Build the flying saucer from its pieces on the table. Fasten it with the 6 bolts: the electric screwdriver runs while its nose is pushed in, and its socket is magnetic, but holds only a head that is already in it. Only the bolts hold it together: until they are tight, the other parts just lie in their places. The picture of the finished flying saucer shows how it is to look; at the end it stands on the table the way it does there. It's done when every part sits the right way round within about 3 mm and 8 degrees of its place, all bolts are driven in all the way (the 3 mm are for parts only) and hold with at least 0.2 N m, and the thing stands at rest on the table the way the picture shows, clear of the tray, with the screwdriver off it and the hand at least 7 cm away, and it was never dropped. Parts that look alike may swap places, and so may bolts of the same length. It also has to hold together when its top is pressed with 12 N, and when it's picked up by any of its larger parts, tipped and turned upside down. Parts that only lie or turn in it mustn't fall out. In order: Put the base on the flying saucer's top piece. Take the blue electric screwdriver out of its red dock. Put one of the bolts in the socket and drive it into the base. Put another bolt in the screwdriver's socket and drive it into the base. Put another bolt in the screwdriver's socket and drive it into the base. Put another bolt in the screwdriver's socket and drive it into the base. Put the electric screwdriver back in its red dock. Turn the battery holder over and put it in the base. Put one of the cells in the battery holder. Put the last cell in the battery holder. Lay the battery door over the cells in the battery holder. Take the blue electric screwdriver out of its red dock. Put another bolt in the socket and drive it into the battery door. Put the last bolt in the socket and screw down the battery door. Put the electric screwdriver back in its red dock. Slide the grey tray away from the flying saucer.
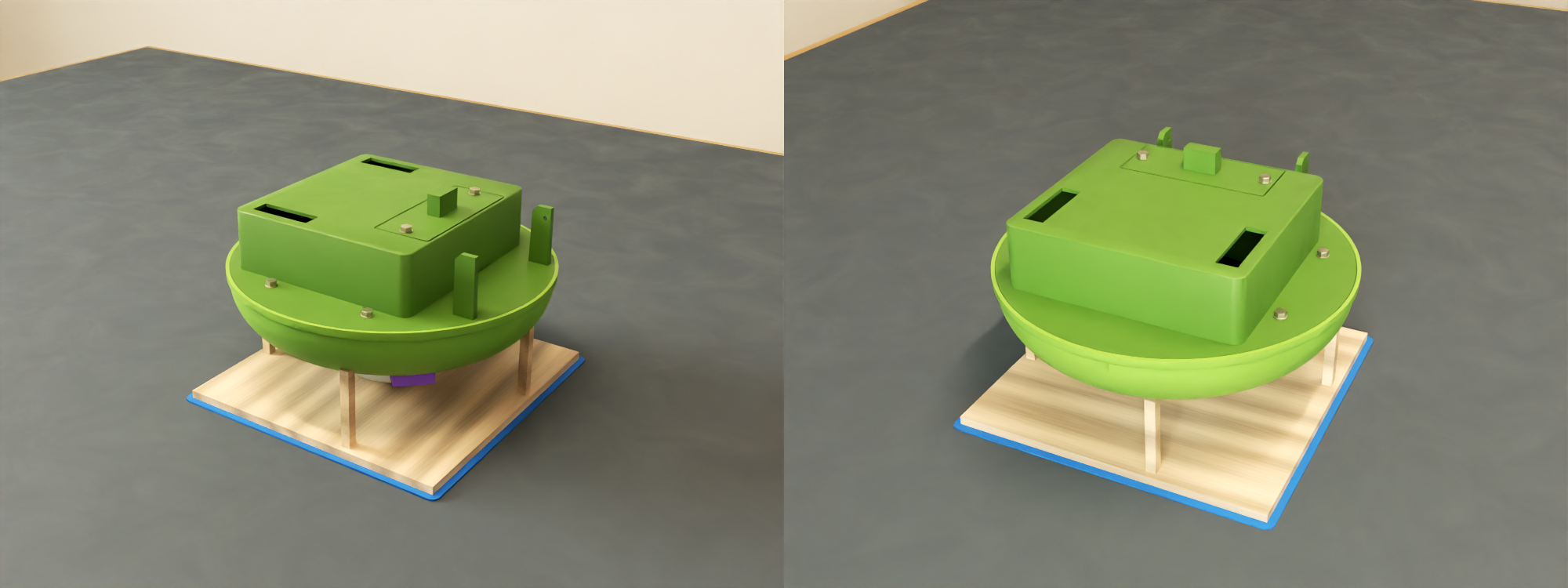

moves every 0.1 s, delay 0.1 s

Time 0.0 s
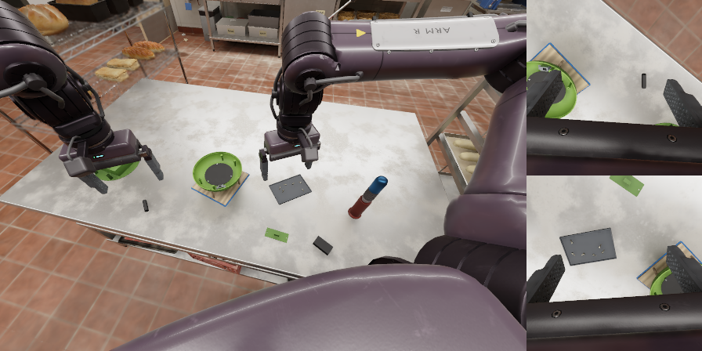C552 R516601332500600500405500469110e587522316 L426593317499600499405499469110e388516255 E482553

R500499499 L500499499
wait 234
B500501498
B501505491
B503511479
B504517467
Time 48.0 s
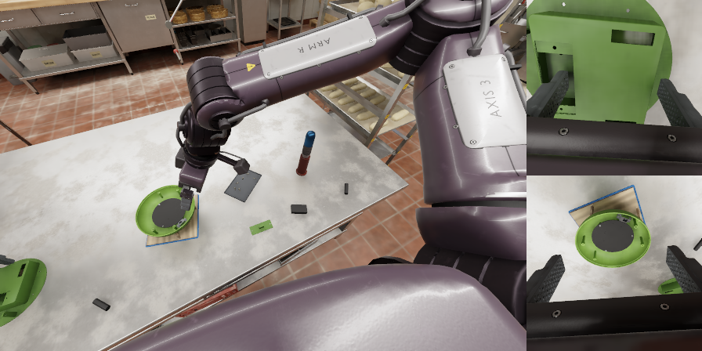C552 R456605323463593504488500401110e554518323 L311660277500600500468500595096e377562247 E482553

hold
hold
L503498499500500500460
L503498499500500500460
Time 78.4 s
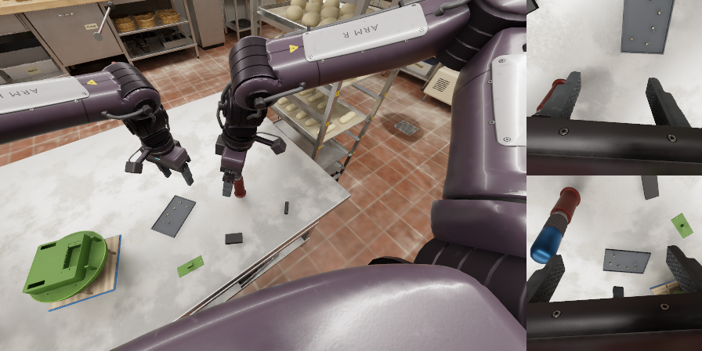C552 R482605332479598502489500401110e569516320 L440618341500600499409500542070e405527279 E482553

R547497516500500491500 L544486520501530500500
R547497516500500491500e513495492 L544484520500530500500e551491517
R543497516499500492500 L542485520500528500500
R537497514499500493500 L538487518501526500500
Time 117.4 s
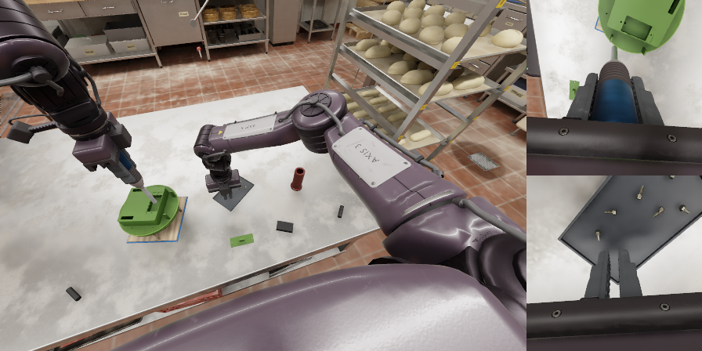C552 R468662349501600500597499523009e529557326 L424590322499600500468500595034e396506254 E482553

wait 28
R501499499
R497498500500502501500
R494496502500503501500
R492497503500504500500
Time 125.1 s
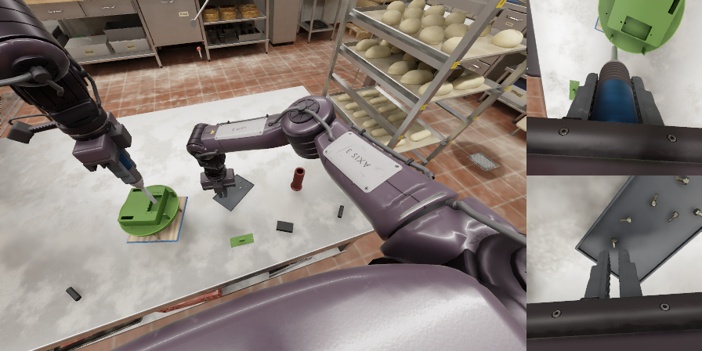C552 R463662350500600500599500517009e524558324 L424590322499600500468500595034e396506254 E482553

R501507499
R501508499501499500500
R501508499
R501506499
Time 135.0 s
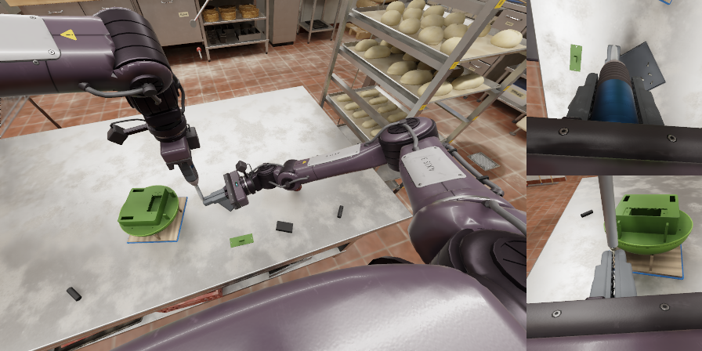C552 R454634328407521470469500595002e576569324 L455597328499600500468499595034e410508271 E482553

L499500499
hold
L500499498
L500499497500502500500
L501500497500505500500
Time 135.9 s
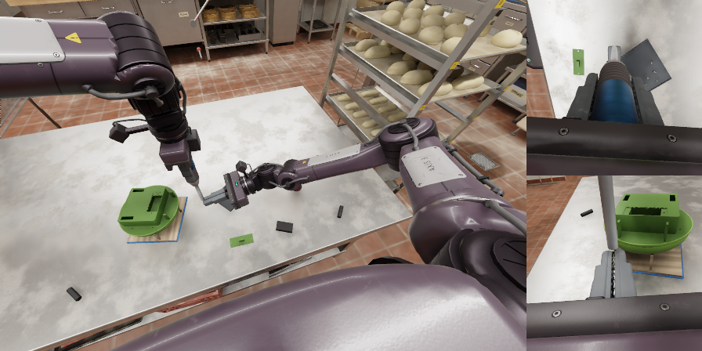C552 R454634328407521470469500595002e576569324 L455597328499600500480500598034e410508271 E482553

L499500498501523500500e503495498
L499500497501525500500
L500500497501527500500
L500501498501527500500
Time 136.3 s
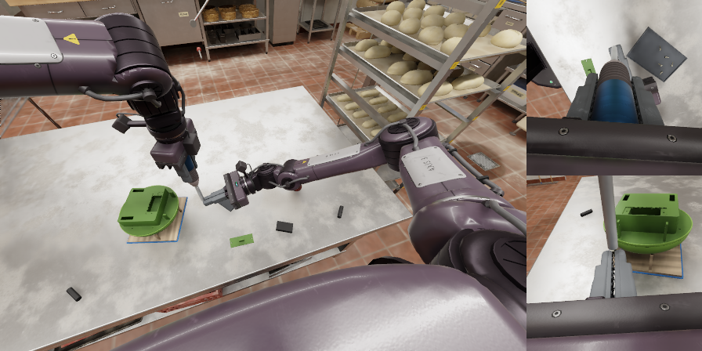C552 R454635328407522470469500595002e576569324 L455598328500600500520500598034e411505270 E482553

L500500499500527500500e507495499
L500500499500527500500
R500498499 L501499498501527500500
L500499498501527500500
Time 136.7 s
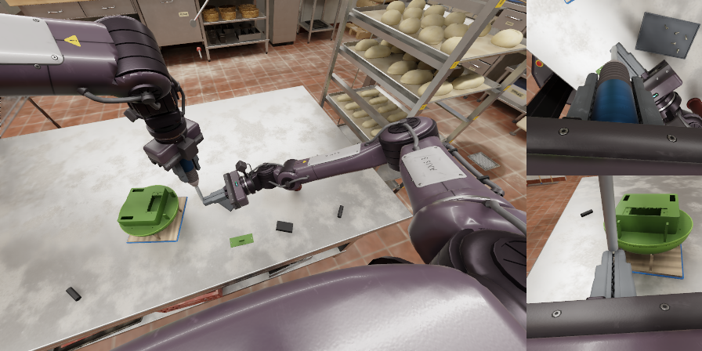C552 R454634328407521470469500595001e576569324 L455598328500600500554500584034e413503269 E482553

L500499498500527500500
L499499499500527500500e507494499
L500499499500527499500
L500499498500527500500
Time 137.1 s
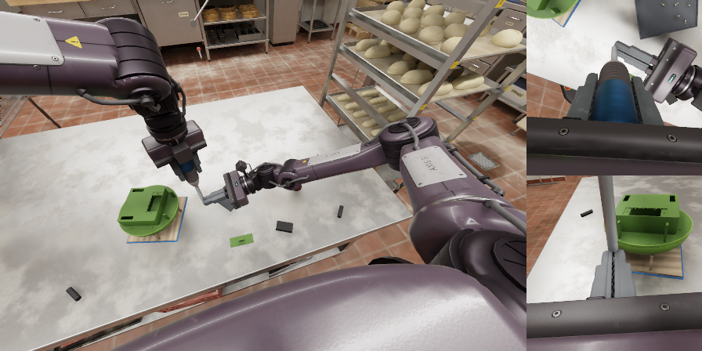C552 R454634328407521470469500595001e576569324 L455598328500600500584500555034e415500268 E482553

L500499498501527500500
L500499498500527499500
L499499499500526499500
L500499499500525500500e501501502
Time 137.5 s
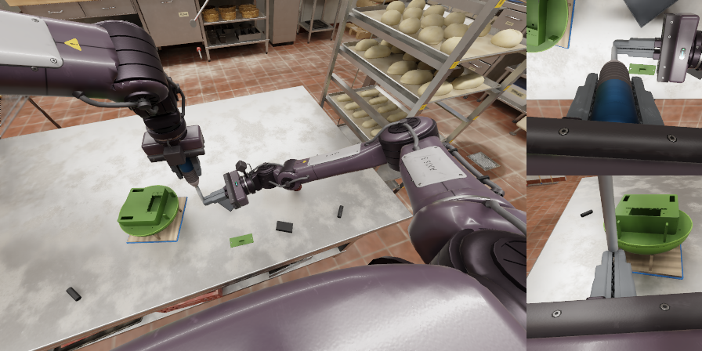C552 R454634328407521470469500595001e576569324 L455598328500600500599500516034e417498267 E482553

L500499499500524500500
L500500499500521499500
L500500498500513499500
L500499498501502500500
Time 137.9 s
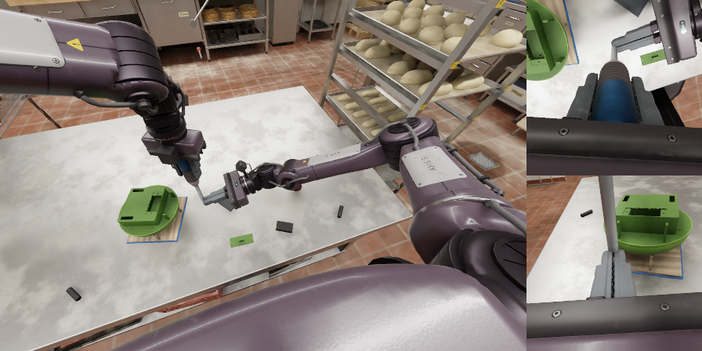C552 R454634328407521470469500595001e576569324 L455598328500600499598500480034e418498266 E482553

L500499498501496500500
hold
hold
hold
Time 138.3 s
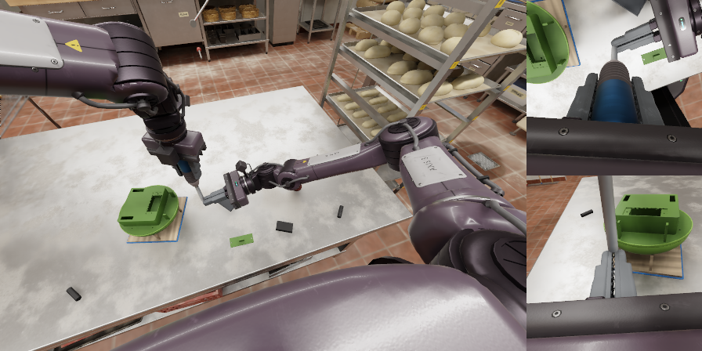C552 R454634328407521470469500595002e576569324 L455598328500600500598500480034e418497266 E482553

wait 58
R500499499500500500514
R500499499500500500508
hold
hold
hold
hold
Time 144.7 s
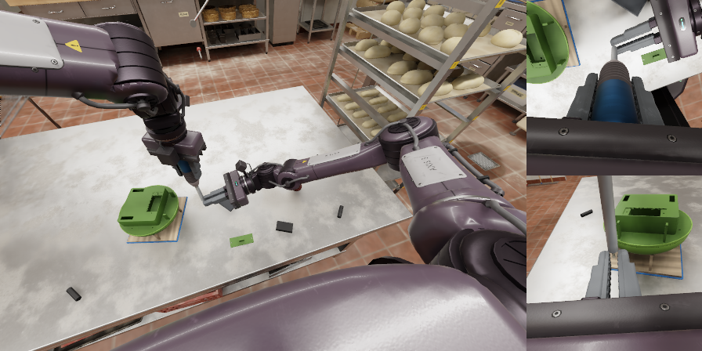C552 R454634328407521470469500595012e576569324 L455598328500600500598500480034e417498266 E482553

hold
R500500499500500500497 L500499499
L500498499
R500499498 L500498499
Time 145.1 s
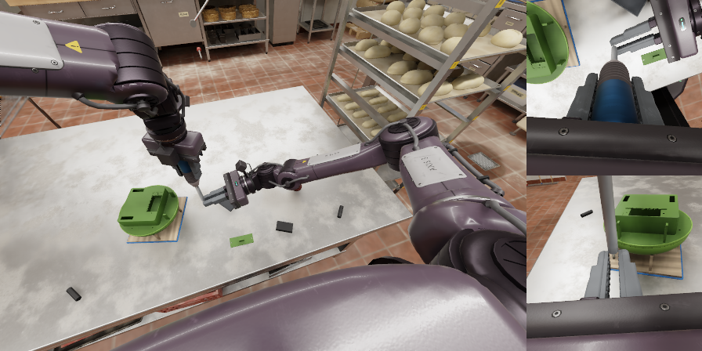C552 R454634328407521470469500595009e576569324 L455598328500600500598500480034e417498266 E482553

R500498498500500500506
hold
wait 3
R501499499 L500497498
R504498500 L500494498
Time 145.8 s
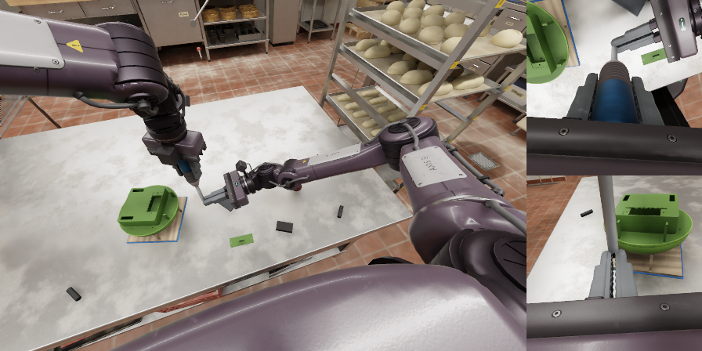C552 R454634328407521470469500595003e576569324 L455598328500600500598500480034e418498266 E482553

R509499503498501497500 L496490497500498500500
R512501505494502493500 L490488496500494500500
R512505508488505487500 L479490492500487500500e483504492
R510509512481508479500 L466494488500479500500
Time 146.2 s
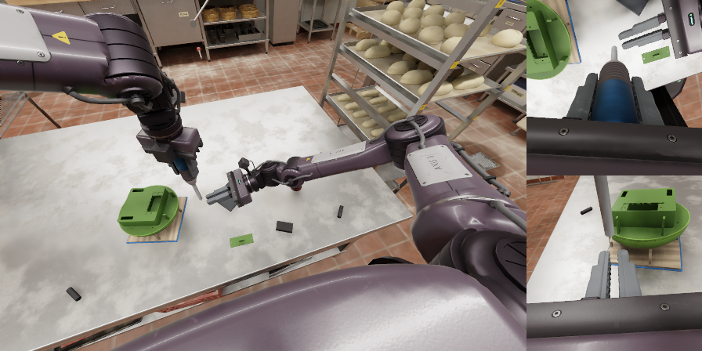C552 R457634329408524470471506595008e578567323 L453595327500600500599500484034e416497264 E482553

R508513514476512472500 L456499484500474499500e463515486
R508515515474516469500 L451502482500471500500
R508516516474521468500 L449504482500469500500
R509517516475524467500 L451504482500469500500
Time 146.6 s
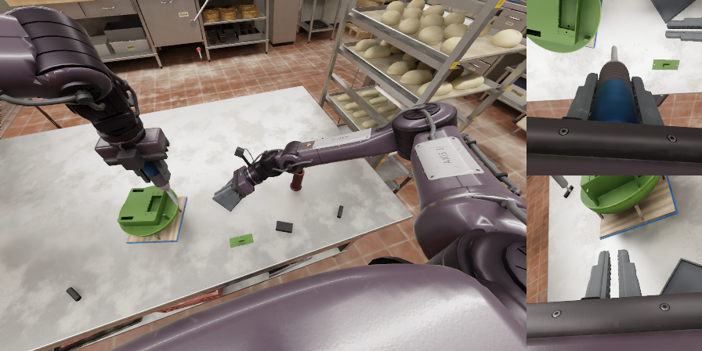C552 R462640336417549473498545589008e578561325 L435595321501600500598499522034e401502257 E482553

R510516516477527468500 L451504482500469500500
R510516516480530469500 L451504482500469501500
R510515516482532470500 L453505484500470501500
R510515516485534471500 L456506485500472500500
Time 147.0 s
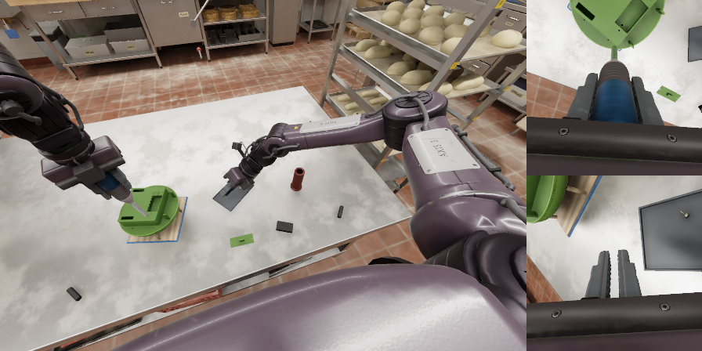C552 R466648344438576481556560558008e571557328 L413597314501600501576499565034e389508245 E482553

R511515517488537472500e462496505 L464509488499478500500
R512514516491538473500 L474513492499484501500
R512513517494539474500 L486517497500491501500
R512514516498539475500 L497518500
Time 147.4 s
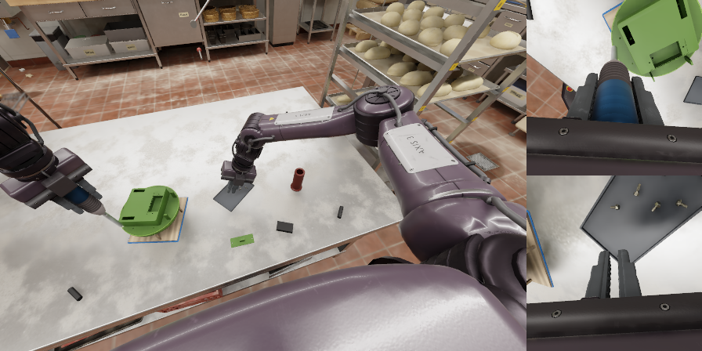C552 R471655352468594490594533504008e556557330 L397603309500600500549500587034e383514239 E482553

R510513514501535479500 L501515501500499500500e498511507
R508512510502528485500 L502509500
R507510506502518490500 L502504499
R504506503502509495500
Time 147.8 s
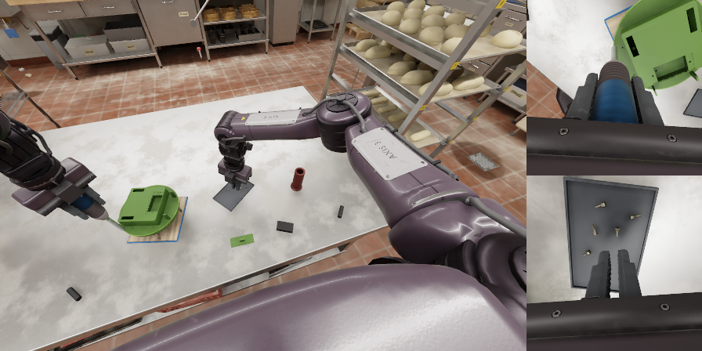C552 R475660358495600498589503454008e540559328 L396610309500600500546500589034e381518239 E482553

R503504500501503498500
hold
R501500499500500500500
hold
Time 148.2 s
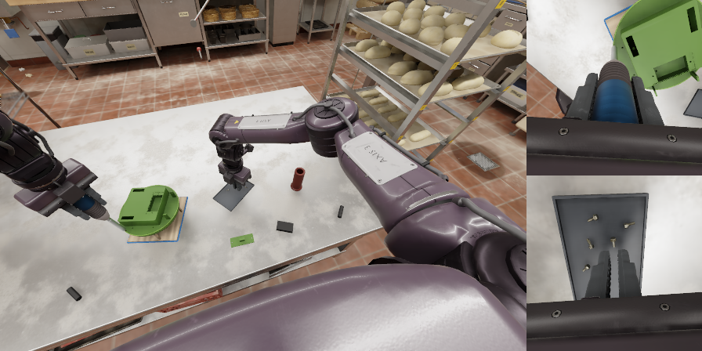C552 R476663359501600500585500447008e536561327 L396610309500600500546500589034e381518240 E482553

hold
hold
hold
hold
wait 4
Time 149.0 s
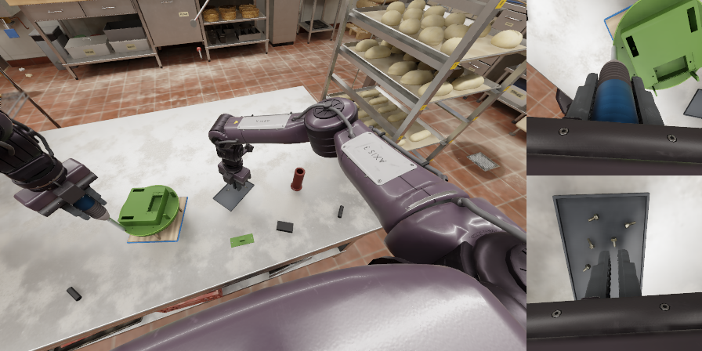C552 R476663359501600500585500447008e535561327 L396610309500600500547500589034e381518240 E482553

hold
hold
hold
hold
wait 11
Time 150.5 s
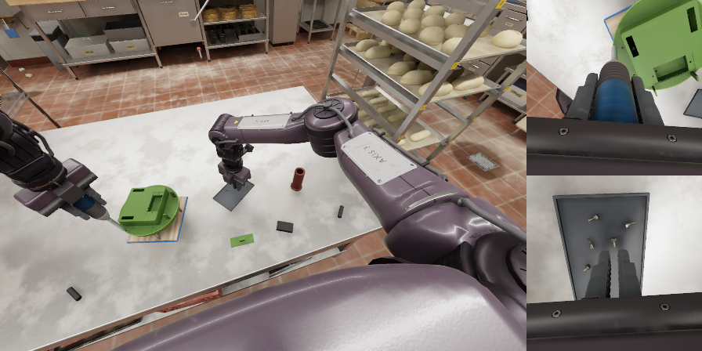C552 R476663359501600500585500447008e535561327 L396610309500600500547500589034e381518240 E482553

hold
hold
hold
hold
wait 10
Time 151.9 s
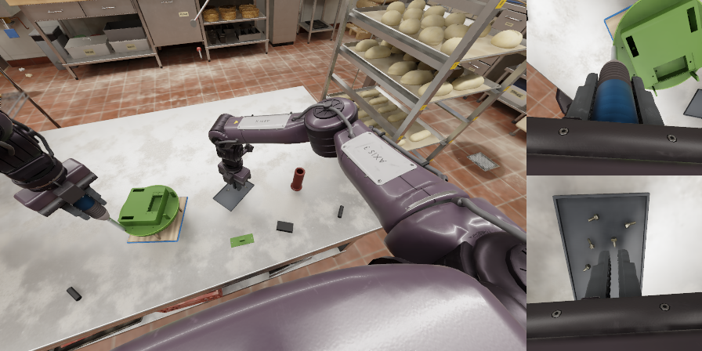C552 R476663359501600500585500447008e535561327 L396610309500600500547500589034e381518240 E482553

hold
hold
hold
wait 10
L502498500
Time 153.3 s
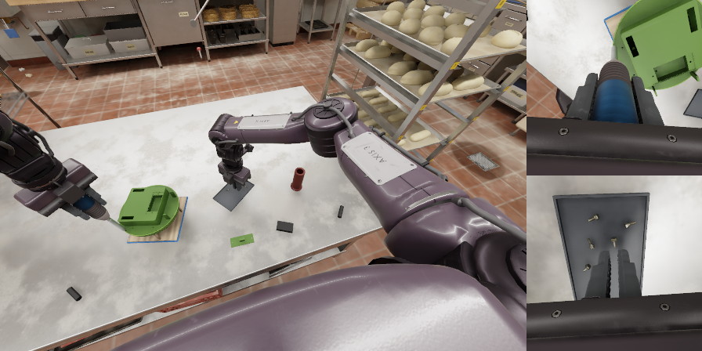C552 R476663359501600500585500447008e535561327 L396610309500600500547500589034e381518240 E482553

R502501499500499500500 L504499503
R502504499 L507500505
R502507499500498500500 L507501506
R502508500500497500500 L506501505
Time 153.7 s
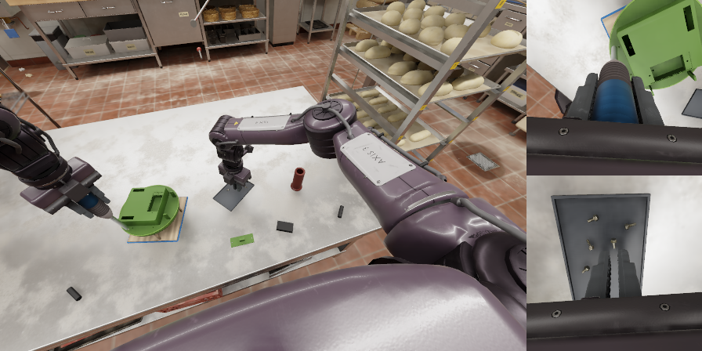C552 R476664359501600500585499448008e535562327 L397611311500600500546500589034e382518242 E482553

R502508499 L504501502
R502506499500499501500 L503500500
R502504499 L502500500
R502502499500500500492 L501500500
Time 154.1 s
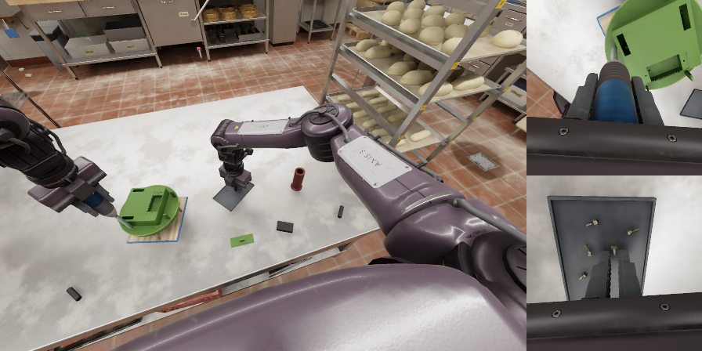C552 R476668359500600500587500450008e534564326 L398612313500600500547500589034e382518244 E482553

R502501499 L501499499
L501499498
hold
L502498499
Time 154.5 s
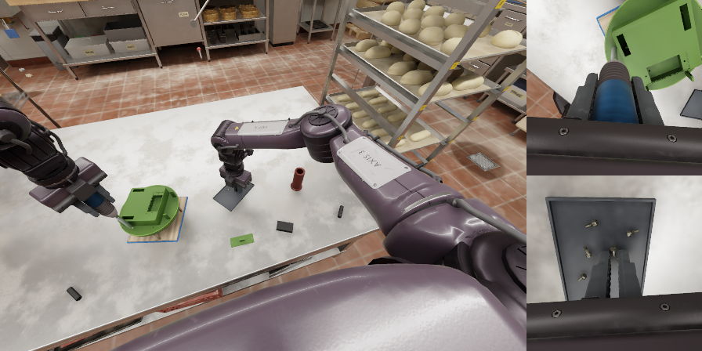C552 R476668360500600500587500450003e534564326 L398613313500600500546500589034e382519244 E482553

L503498500
hold
L501498501
L500498501
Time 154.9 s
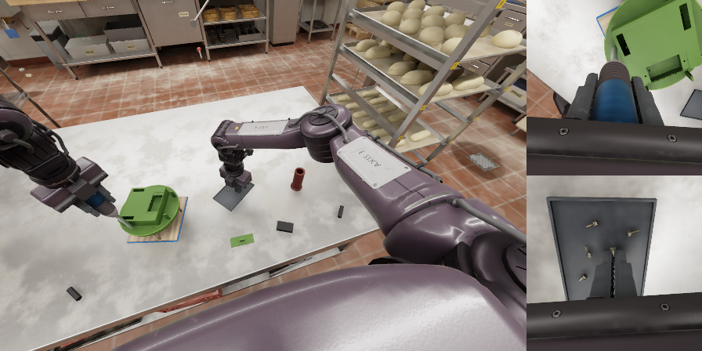C552 R476668359500600500587500450002e534564326 L399613313500600500547500589034e383518244 E482553

L499498499
L499498497501500500500
L501498496
L503498497
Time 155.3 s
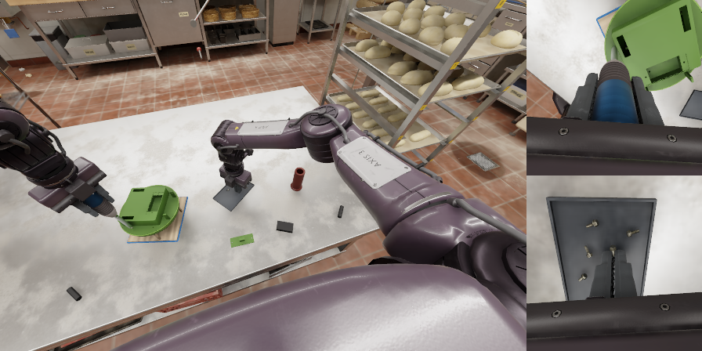C552 R476668359500600500587500450002e534564326 L398613313501600500546499589034e382519243 E482553

L505498499
L505498500
L503499502
L501499503
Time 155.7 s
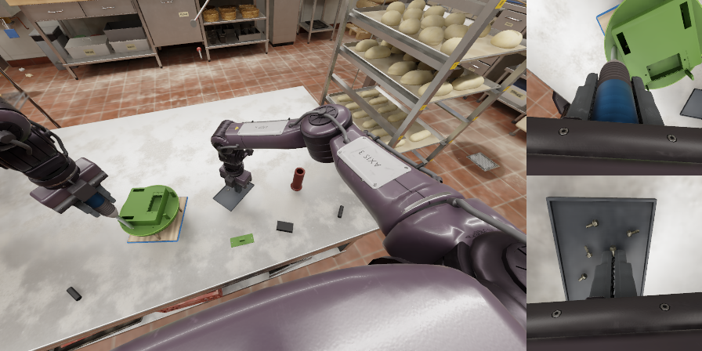C552 R476668359500600500587500450002e534564326 L399613312500600500547500589034e382519243 E482553

L499499501
L498498499
L498499497
L500499496
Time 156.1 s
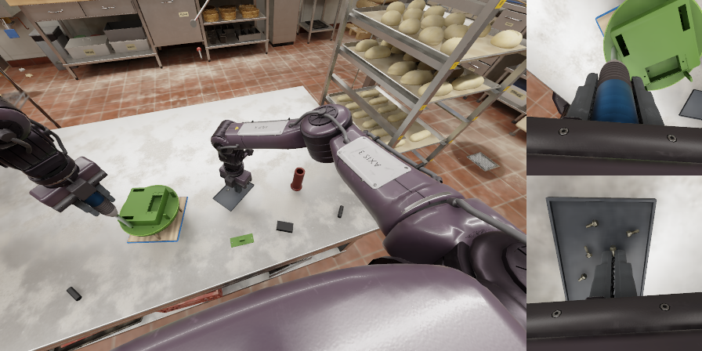C552 R476668359500600500587500450002e534564326 L398613313501600500546499589034e382519244 E482553

L502500497
L503500499
L503500500
hold
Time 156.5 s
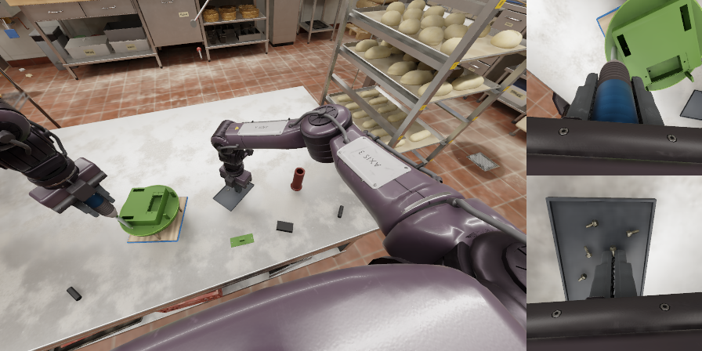C552 R476668360500600500587500450002e534564326 L398613313500600500547500589034e382519244 E482553

hold
hold
hold
hold
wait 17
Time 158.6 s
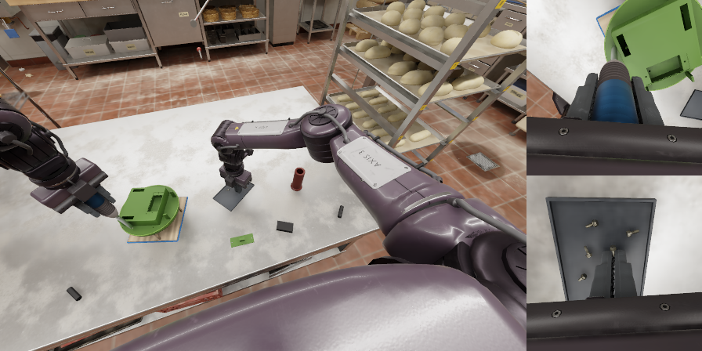C552 R476668359500600500587500450002e534564326 L398613313500600500547500589034e382519244 E482553

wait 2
L502499499
L502501500e499506504
L501502500
L501502499e498508504
L501504499
